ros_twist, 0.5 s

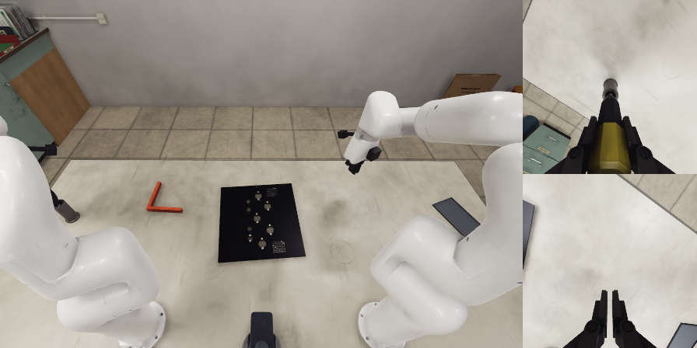R 529 -329 151, 0 0 -100, 50 -86 0, 6. L 407 700 207, 1 0 -100, -79 -62 -1, 33. Camera -82 0 806, 66 0 -75, 0 -100 0

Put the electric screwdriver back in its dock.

right_twist: {linear: {x: 0.000, y: 0.000, z: 0.000}, angular: {x: 0.00, y: 0.00, z: 0.00}}
right_gripper: {position: 0.008}
left_twist: {linear: {x: 0.002, y: -0.001, z: -0.028}, angular: {x: 0.00, y: 0.00, z: 0.00}}
left_gripper: {position: 0.000}
